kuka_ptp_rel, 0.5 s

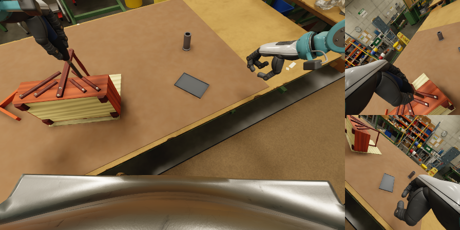R joints 45 59 -34 108 77 -68 0, 488 -269 968, -8 11 -99, 82 58 0, 5, tips 18 33 106, 18 62 108, 6 43 74. L joints 63 59 -33 130 56 -106 57, 453 297 1095, 1 2 -100, -99 -16 -1, 25, tips 16 -19 124, 23 -59 125, 6 -59 125. Torso joints 318. Base. Camera 128 2 1354, 46 1 -89, 2 -100 0

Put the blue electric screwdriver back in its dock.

R: GRIP(4.8)
L: GRIP(9.8)
SET_base({forward 51.0, left -89.9, turn_left 3.02})
